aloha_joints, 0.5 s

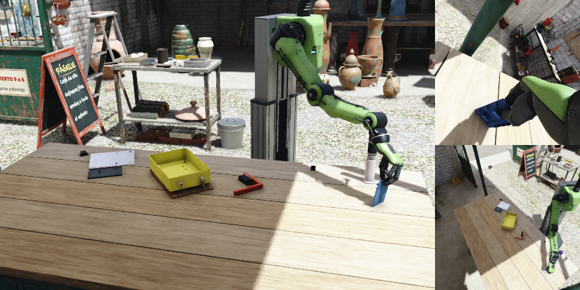R joints 48 14 40 -55 -15, 693 -354 860, -10 -30 -95, 99 1 -11, 0, tips 16 42 123, 23 54 124, 7 53 124, -10 42 57. Torso joints 757. Base. Camera 1344 -1780 1590, -68 63 -37, 69 72 -3
[0.832, 0.247, 0.691, -0.960, -0.261, 0.00, 0.016, 0.042, 0.123, 0.023, 0.054, 0.124, 0.007, 0.053, 0.124, -0.010, 0.042, 0.057, 0.757, 0.000, 0.000, 0.000]

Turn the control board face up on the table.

[0.830, 0.249, 0.715, -0.981, -0.261, 0.00, 0.017, 0.052, 0.119, 0.022, 0.050, 0.123, 0.006, 0.048, 0.122, -0.010, 0.042, 0.056, 0.757, 0.000, 0.000, 0.000]
